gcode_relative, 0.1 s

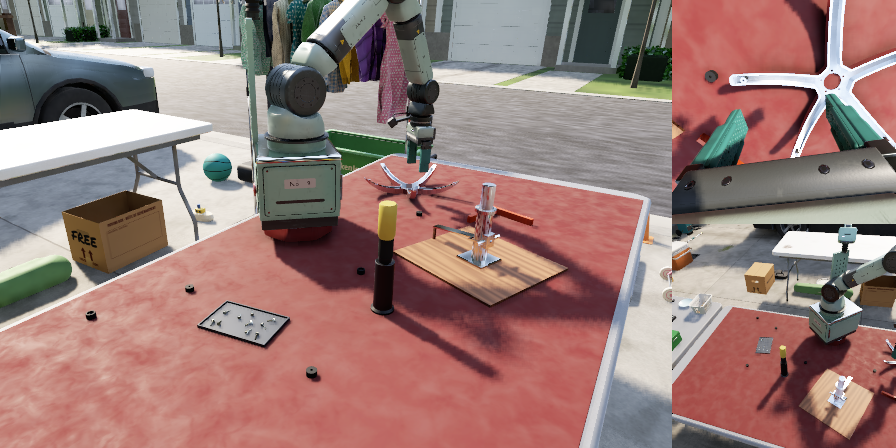R 399 152 123, 0 -1 -100, -4 100 -1, 90. Camera -134 -1239 548, 18 90 -40, 98 -19 1

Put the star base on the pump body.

G91 G1 X7.3 Y19.3 Z-8.1 A0.3 B0.1 C0.4 S90.0
